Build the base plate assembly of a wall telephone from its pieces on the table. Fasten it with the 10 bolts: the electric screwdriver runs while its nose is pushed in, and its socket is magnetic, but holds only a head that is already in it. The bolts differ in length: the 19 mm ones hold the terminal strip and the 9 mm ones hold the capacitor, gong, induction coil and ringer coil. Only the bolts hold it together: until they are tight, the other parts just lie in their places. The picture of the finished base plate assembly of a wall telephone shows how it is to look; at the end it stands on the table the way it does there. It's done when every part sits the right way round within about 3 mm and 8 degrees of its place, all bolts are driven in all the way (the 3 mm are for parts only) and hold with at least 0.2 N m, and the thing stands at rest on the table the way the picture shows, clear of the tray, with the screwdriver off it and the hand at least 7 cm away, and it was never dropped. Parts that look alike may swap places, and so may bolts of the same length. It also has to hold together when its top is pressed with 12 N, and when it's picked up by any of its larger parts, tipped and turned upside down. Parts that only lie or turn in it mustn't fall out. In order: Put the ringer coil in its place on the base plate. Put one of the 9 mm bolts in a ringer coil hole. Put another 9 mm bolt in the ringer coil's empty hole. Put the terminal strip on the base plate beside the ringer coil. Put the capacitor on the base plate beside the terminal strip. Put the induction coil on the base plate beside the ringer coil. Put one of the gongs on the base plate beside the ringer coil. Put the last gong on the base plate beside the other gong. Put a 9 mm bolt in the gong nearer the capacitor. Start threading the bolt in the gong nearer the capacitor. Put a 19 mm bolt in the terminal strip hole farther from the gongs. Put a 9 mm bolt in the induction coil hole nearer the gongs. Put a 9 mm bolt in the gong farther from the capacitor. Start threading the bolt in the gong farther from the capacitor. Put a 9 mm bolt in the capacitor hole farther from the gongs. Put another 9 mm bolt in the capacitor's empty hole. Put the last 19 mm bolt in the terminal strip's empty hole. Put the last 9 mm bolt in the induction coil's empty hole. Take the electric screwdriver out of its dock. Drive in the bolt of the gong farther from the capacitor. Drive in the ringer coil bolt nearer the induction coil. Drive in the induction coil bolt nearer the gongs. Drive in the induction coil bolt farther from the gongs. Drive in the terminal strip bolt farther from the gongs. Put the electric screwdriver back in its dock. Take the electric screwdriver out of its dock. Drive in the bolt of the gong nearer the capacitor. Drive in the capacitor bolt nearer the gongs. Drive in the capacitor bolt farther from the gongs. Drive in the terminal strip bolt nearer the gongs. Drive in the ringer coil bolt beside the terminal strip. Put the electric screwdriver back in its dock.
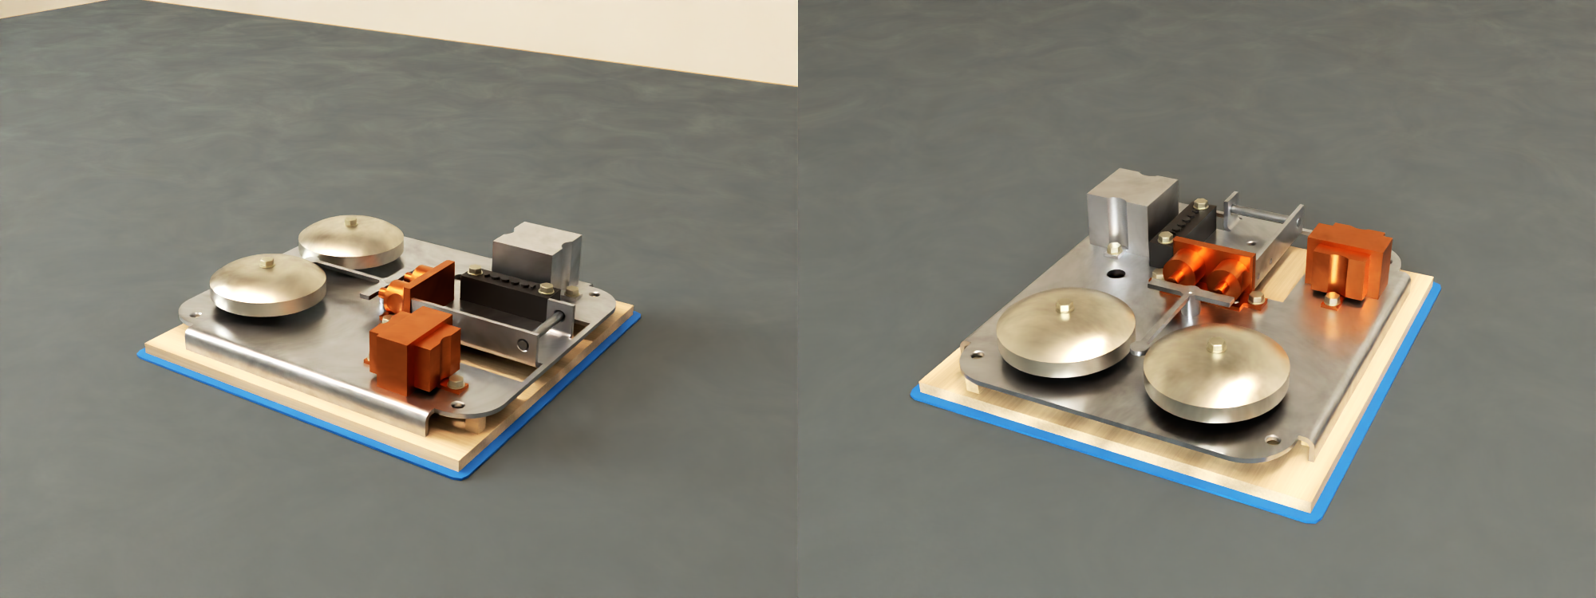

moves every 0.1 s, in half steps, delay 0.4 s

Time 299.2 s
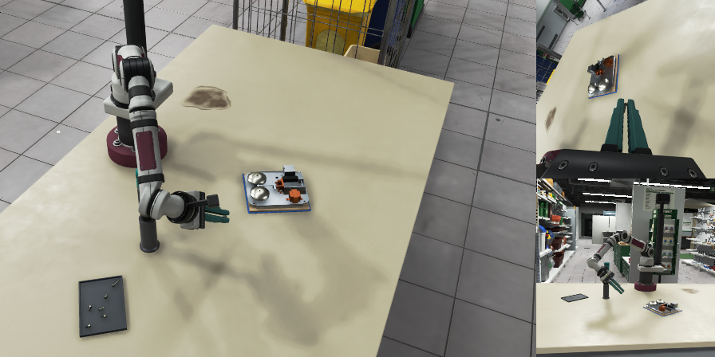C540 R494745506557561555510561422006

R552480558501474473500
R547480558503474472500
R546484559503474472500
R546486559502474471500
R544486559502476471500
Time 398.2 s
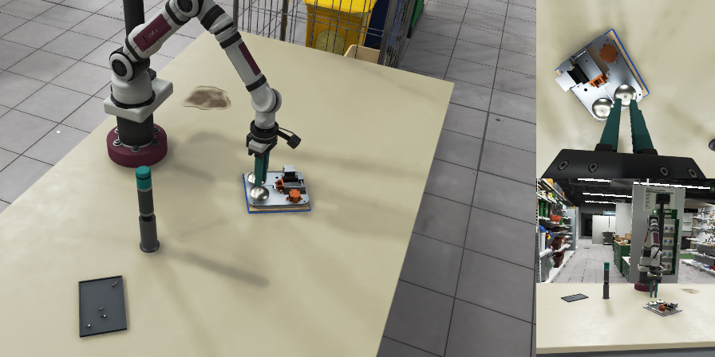C540 R513750544502600500452501412015

R460488435501464506500
R458498429501464506500
R453506424500464504500
R446512419500462504500
R440520419502462505500
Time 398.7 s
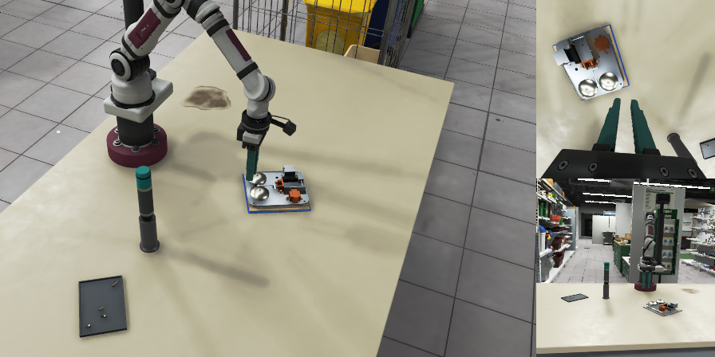C540 R505738533498600499477499403019

R435526424502464505500
R435524424502464504500
R435522422501464502500
R435518422501464502500
R438512425501462502500
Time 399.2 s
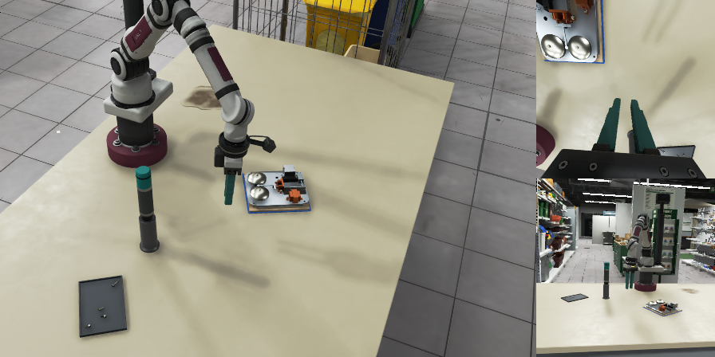C540 R491741512495600501512501401019

R443506425501462502500
R444500424500464500500
R444498424500464500500
R442498423498464501500
R440494424497464499500
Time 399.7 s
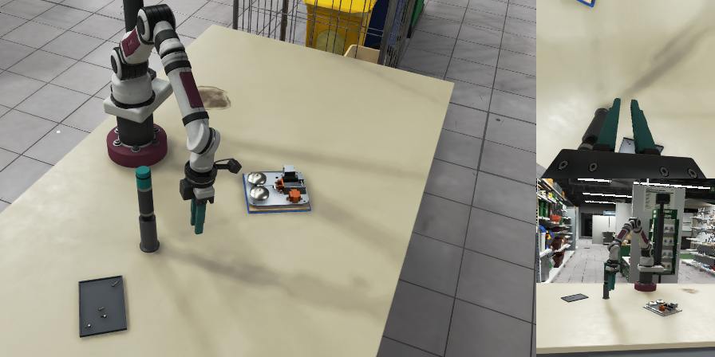C540 R474746491494600502545504411019

R438490425497462499500
R437490427496462500500
R435490433495464498500
R433492438494464501500
R433496442494464501500
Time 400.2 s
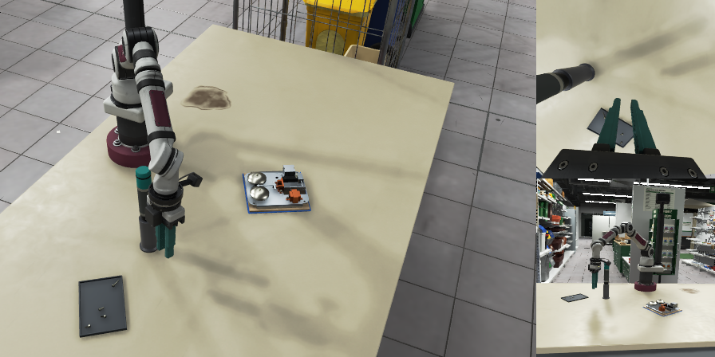C540 R458744470495600500572503431019

R437504447494464501500
R444512453492464501500
R453528458491464504500
R462544464491466504500
R473560473493472503500
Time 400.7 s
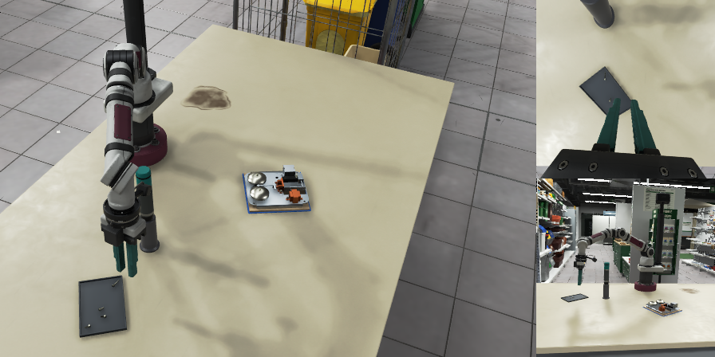C540 R442742455497600496590500456019

R482570479495482502500
R490564487496490502500
R498552495
R501538497
R502526499
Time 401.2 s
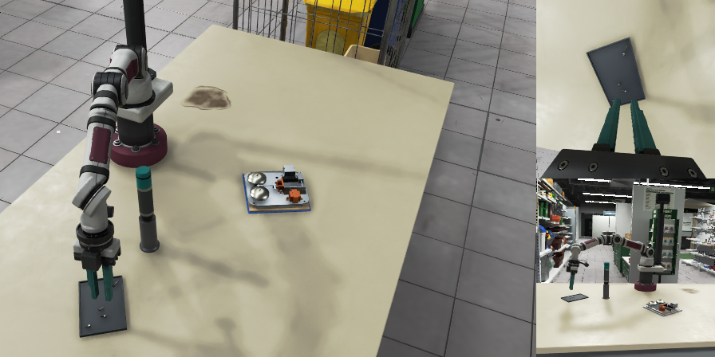C540 R430753444498599488599500488019

R500514500
R500506500
hold
hold
hold
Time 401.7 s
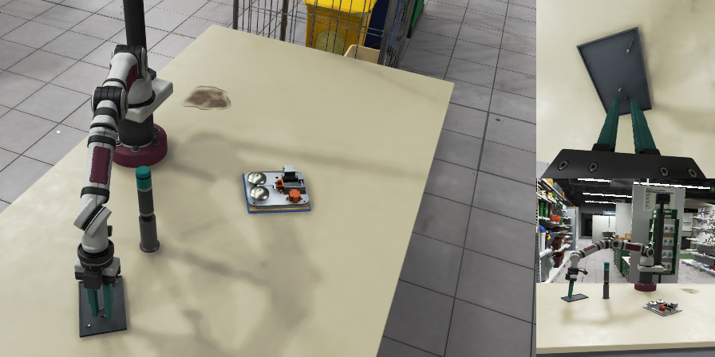C540 R430764443498599487600501491019

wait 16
R500504500
R500512500
R499512498
R499508498
R500506500
R500506500
hold
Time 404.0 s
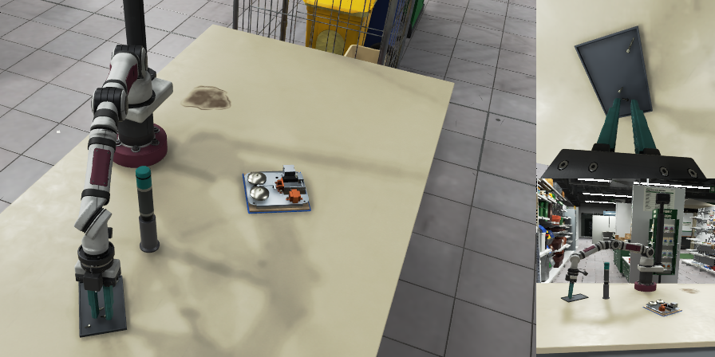C540 R430765443498599487600501491019

R500504500500500500482
hold
hold
hold
hold
hold
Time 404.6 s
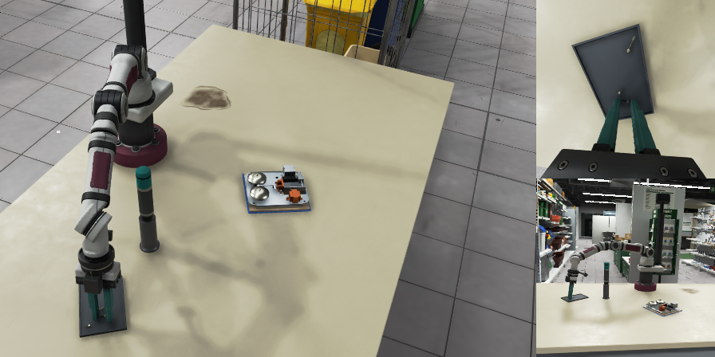C540 R430766443498599487600501491019

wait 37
R500494500
R501482497
R501462497
R504446498
R513434510503506501500
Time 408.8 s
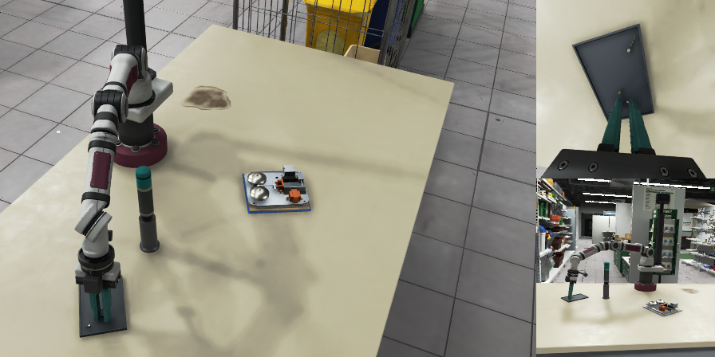C540 R429766442498599487600501491011

R526426524507516501500
R545436541507526501500
R560454557508530503500
R568472568509530505500
R572484578507530506500
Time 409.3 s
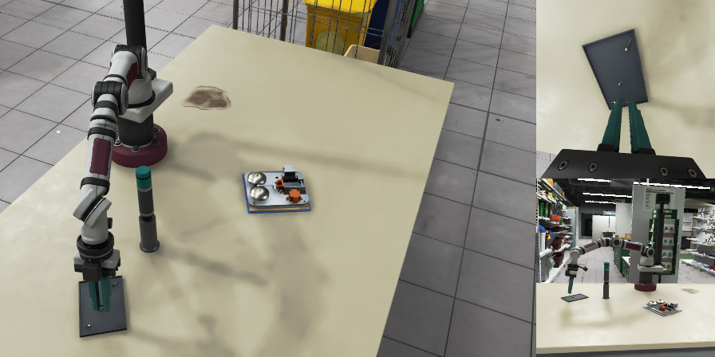C540 R431755443498599487599501489011

R568494579505528507500
R563500577503526507500
R558502581503524507500
R552502587501524506500
R545500592497526503500
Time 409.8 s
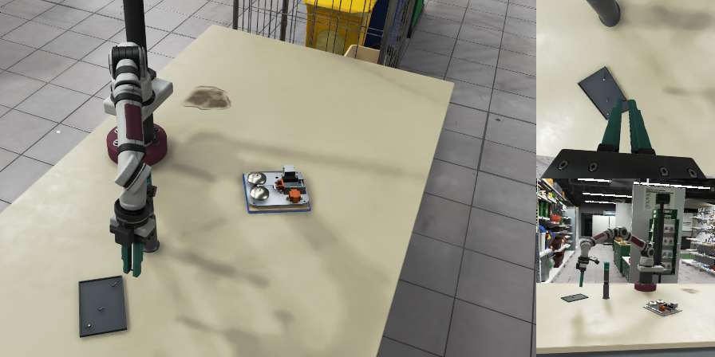C540 R447743458491599493593506463011

R537500593496526502500
R528504597497526499500
R520506599497526497500
R513510599498528495500
R507514600498528495500
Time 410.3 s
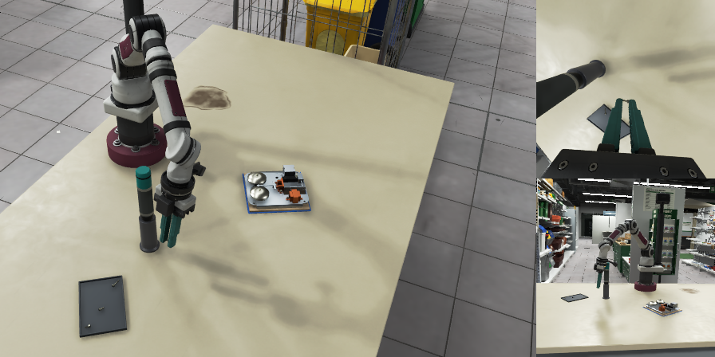C540 R461743481484599495581510442011

R501522596498530495500
R498534589499530494500
R496548570499526494500
R497562543500516496500
R497564523501508497500
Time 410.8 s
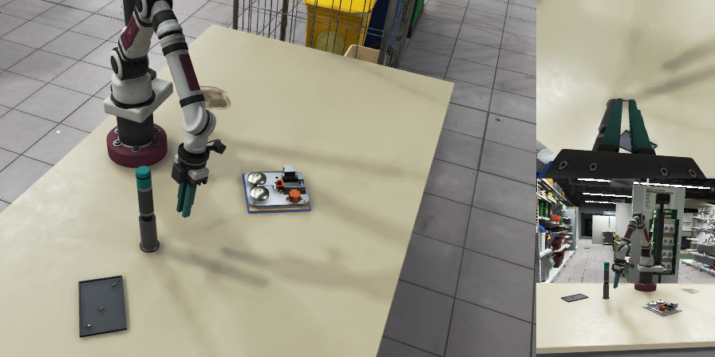C540 R466745507485599493565504424011

R499554512
R500540504
R503528501
R502514499
R500504500
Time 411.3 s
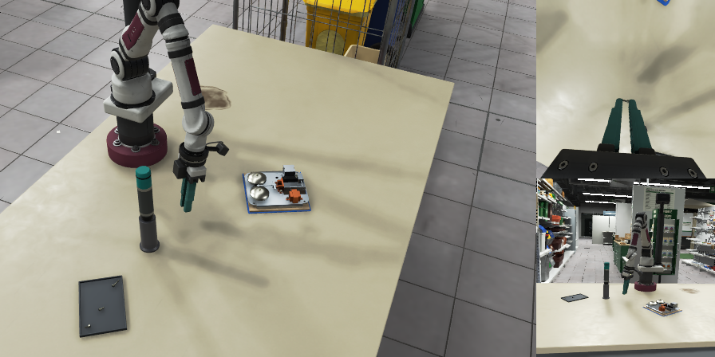C540 R465759523488599495549501413011

hold
hold
hold
hold
R498504501
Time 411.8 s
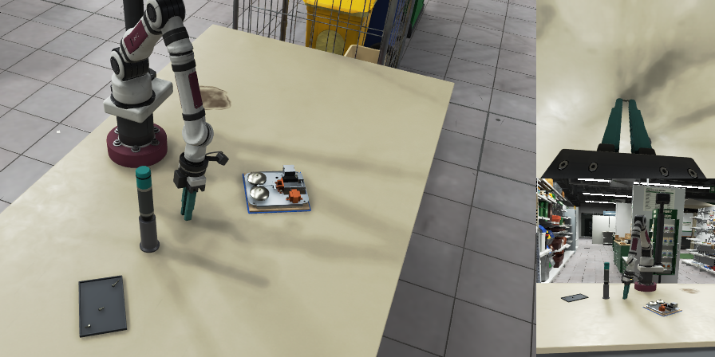C540 R465766523488599495549501413011

R496508502
R498508501
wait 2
R500500500500500500514
R500500500500500500507
hold
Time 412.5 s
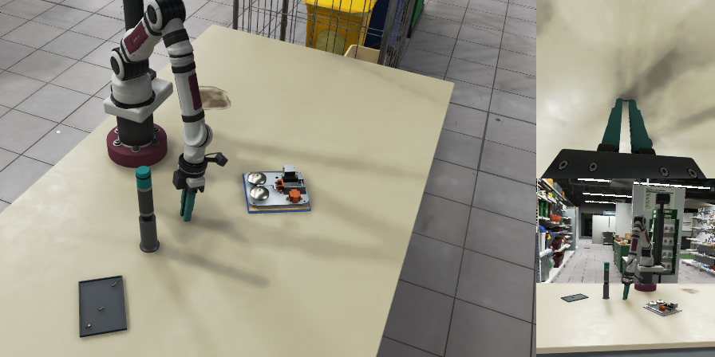C540 R465767524488599495549501413011

hold
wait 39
R500494500
R500480500
R500460500
R502440499
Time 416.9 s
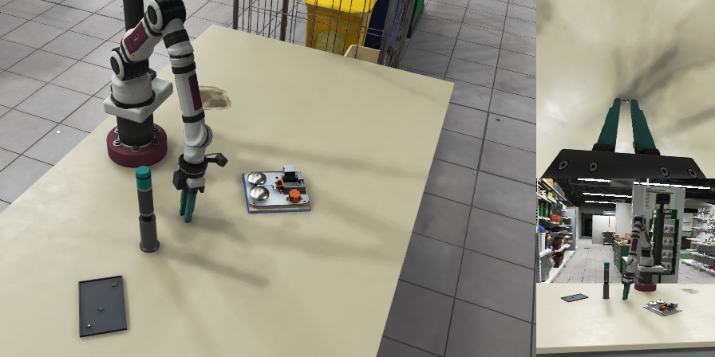C540 R465767524488599495549501413018

R503436497505494502500
R505444496512484503500
R505456498519478503500
R504468500523474503500
R503480501525472502495
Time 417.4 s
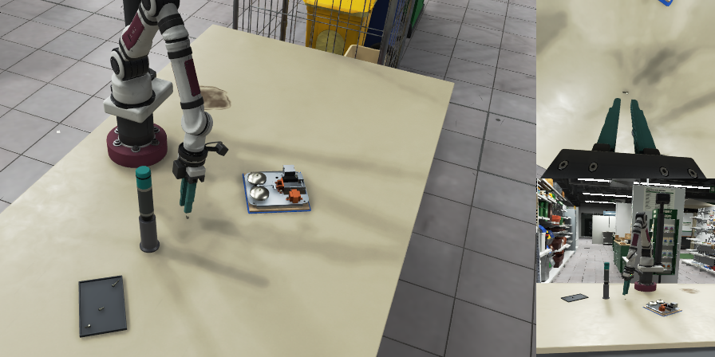C540 R465757523488599495549501413018

R500490500527474501500
R500494500527476501500
R501498502529476500500
R501500502530476498500
R502498499529478496500
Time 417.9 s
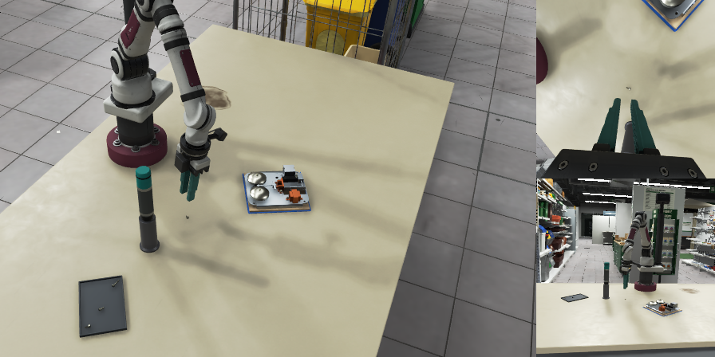C540 R466747523486598511567518428014

R502498499528478494500
R500500500530478493500
R498500501530478493500
R498498501527478492500
R499496503526478490500
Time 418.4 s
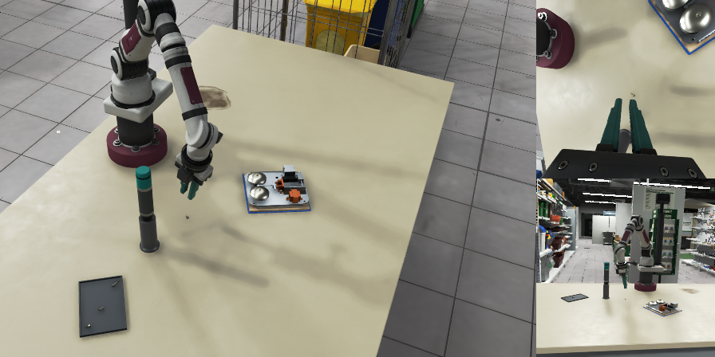C540 R467746523483593532580532450013

R498494501526476490500
R498494501526476490500
R496494502526476490500
R496492502526474490500
R495492502526474490500
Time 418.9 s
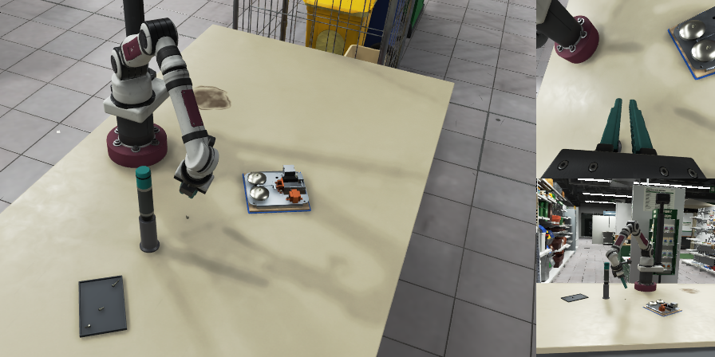C540 R467745524480582554592535480013

R496494502526476490500
R498494501526476489500
R501498502526476489500
R503504503525476487500
R503516503524476485500
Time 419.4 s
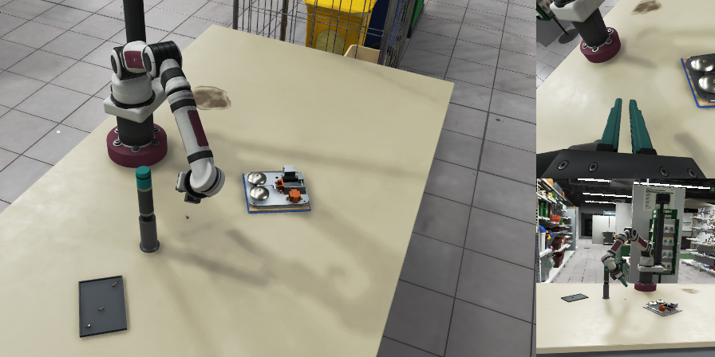C540 R466743524473569567596527511013

R503530501521476484500
R500546500518478486500
R498560501513484490500
R497564503508490492500
R499558503
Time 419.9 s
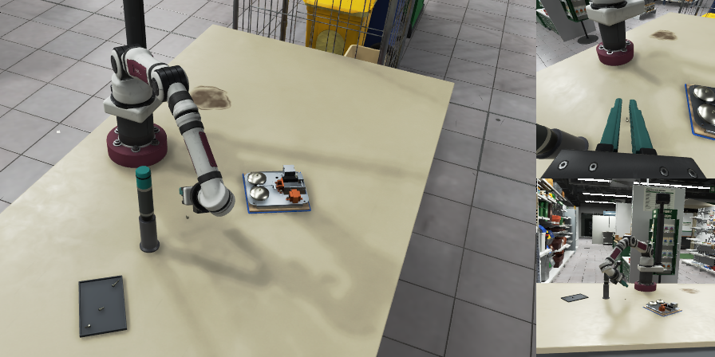C540 R466745524464556575592509537013

R500546500
R502532499
R502520499
hold
hold
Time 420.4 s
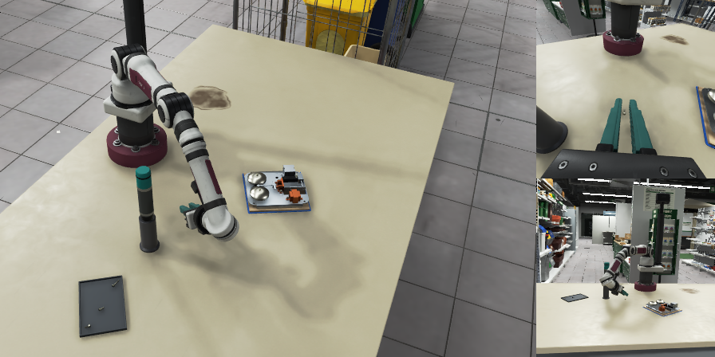C540 R466760525460551576588499547013

R499500498
hold
hold
hold
hold
hold
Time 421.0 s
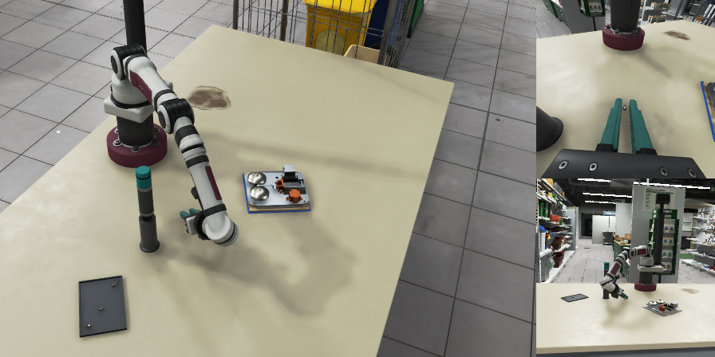C540 R466764525460552575588499547013

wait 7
R500502500
R500506500
R501510502500498500500
R501508502
R500504500
R499502498
R499502498
hold
hold
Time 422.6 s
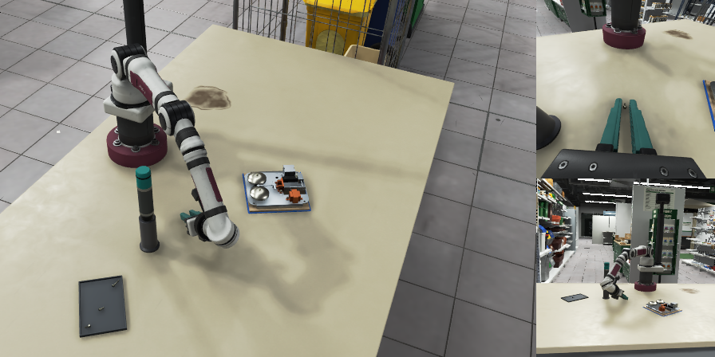C540 R466765525459552575588499548013

R500500500500500500487
hold
hold
hold
hold
hold
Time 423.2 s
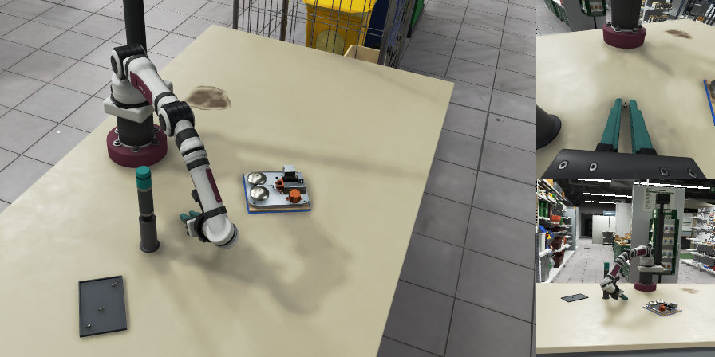C540 R466766525459552575588499548013

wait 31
R500492500
R501478502
R501458502
R500440500
R507432501496506506500
R518430507489514514500
R529442511484520518500
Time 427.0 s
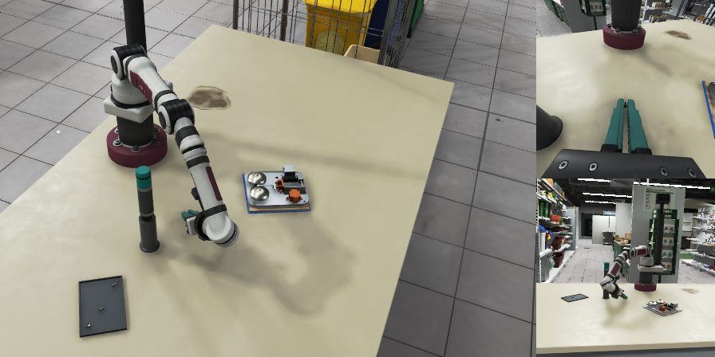C540 R466764525460552575588499548006

R533458510482522519500
R538474512480522520500
R543488514478520519500
R546496515477520517500
R549500516475520518500
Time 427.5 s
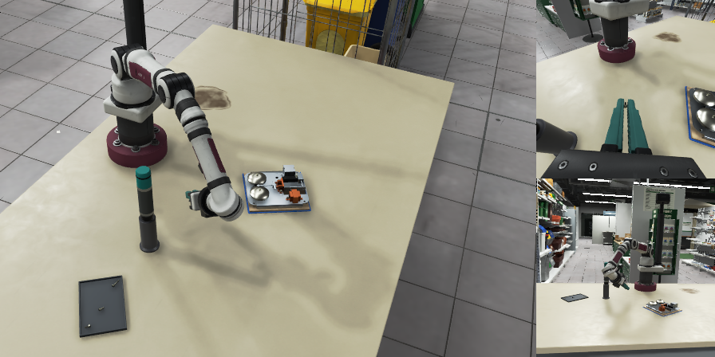C540 R470747526462556574591510540006

R552504519474522516500
R555508520475522513500
R557508521475524513500
R558508522476524511500
R559508524475524509500
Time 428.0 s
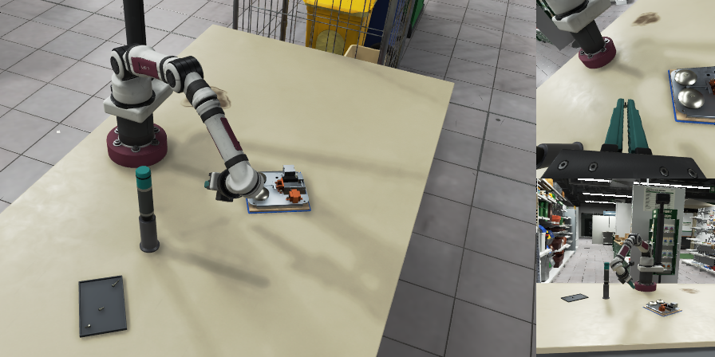C540 R482743530464565567593534517006

R556506528476526511500
R554504528476526511500
R555502526476526511500
R555498526476526511500
R552496527476524511500
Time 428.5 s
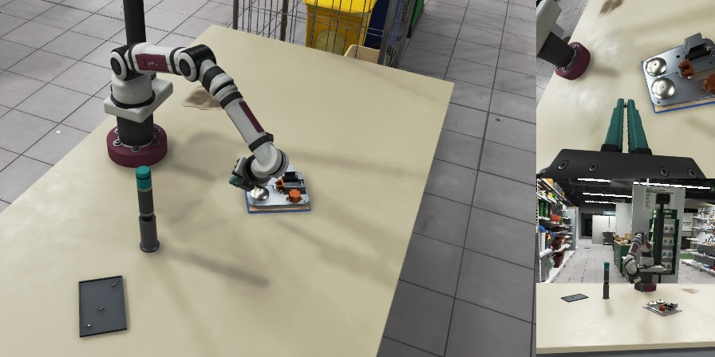C540 R497745536469575558588546488006

R548494529476524511500
R547492532476524511500
R547490532474524510500
R544490531474522510500
R542488532474522510500
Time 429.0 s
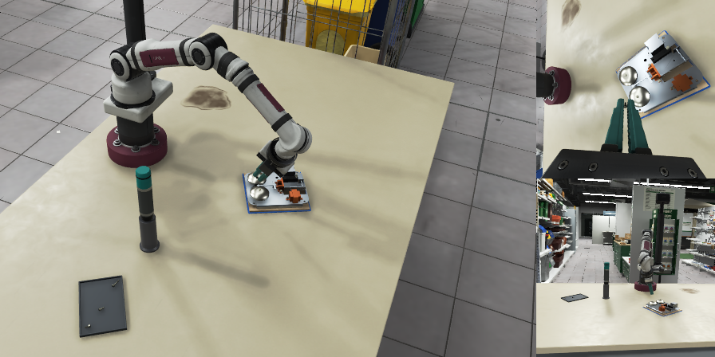C540 R512745544472584547576549457006

R539486533473522508500
R537486534472522506500
R535490535474522505500
R531494535474524505500
R528496534475526502500
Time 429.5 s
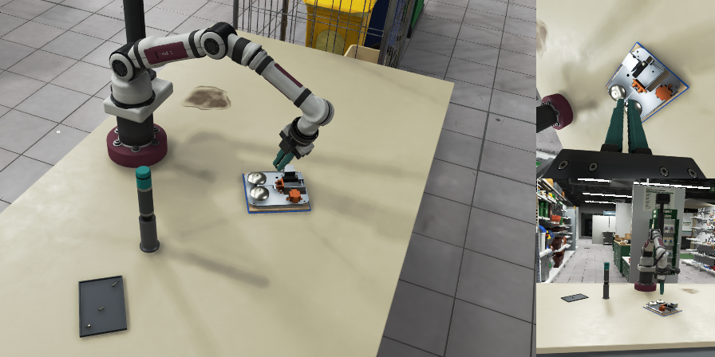C540 R524743552471591531558542431006

R527502532474524501500
R524508529475524502500
R519520522475526502500
R514532516476526500500
R512548512480520500500
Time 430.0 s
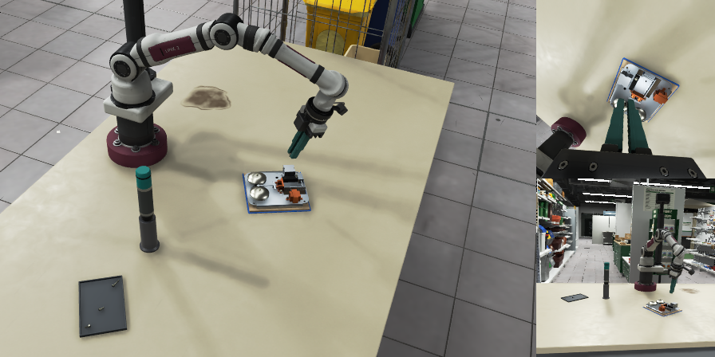C540 R533740562471595513539524411006

R513560510485514500500
R510562507491508500500
R503552503
R502540499
R501528497
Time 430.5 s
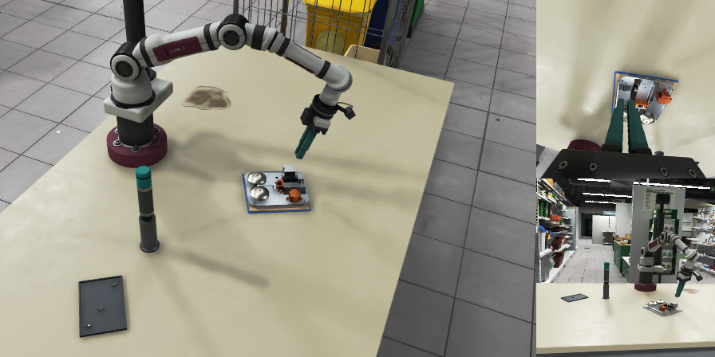C540 R538747568470595498517503401006

R501516497
hold
hold
hold
hold
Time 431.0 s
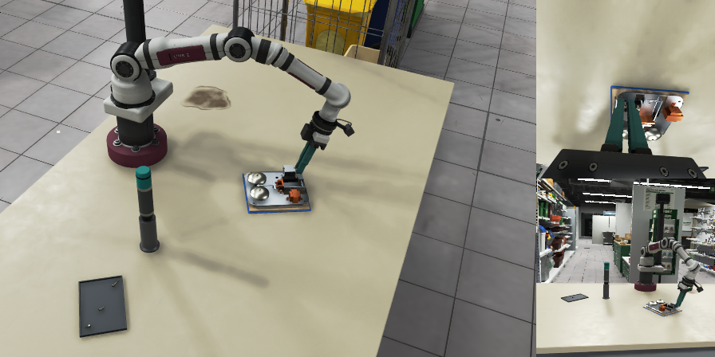C540 R539760569470595495513499401006

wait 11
R498502501
R496502502
R496502502
R498502501
R500502500
R500502500
R500502500
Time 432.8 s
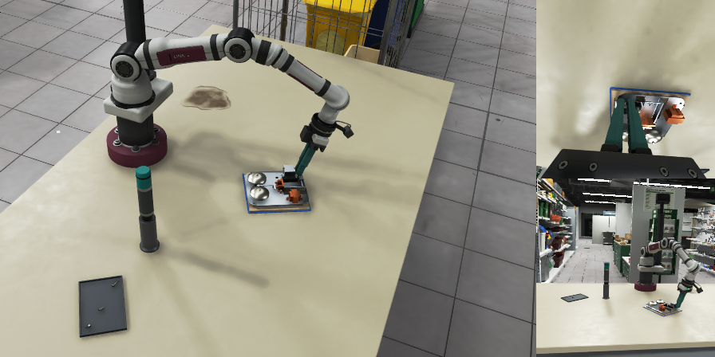C540 R539761569470595495513499401006

R498502501
R500502500
R500502500
R500504500
hold
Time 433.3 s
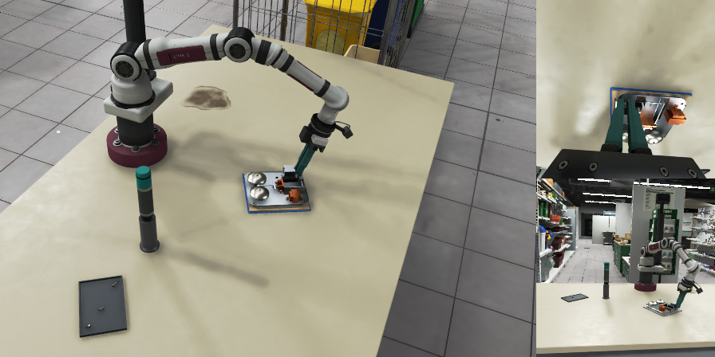C540 R539762569470595495514499401006

hold
hold
hold
hold
hold
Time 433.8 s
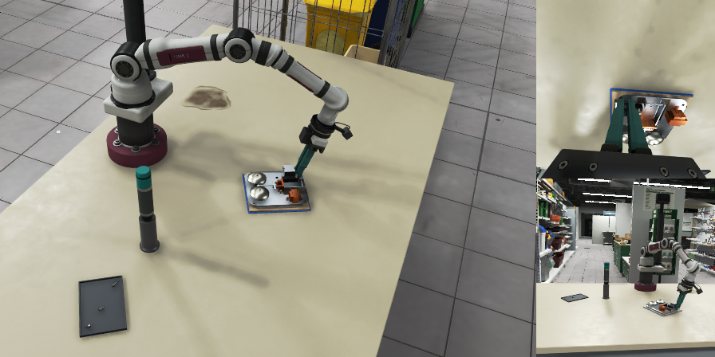C540 R539763569470595495513499401006

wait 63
R500500500500500500514
R500500500500500500505
hold
hold
hold
R503490501
R507474501
R509454500
R505440498
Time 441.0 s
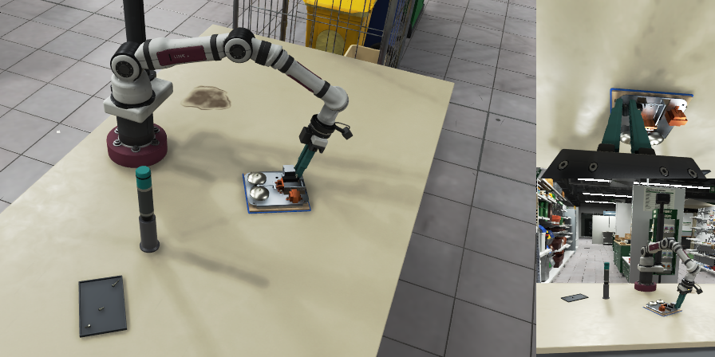C540 R539763569470595495513499401011

R491434480503498501500
R474434457506496504505
R464444437509492505500
R458460425511490506500
R452476416513490505497
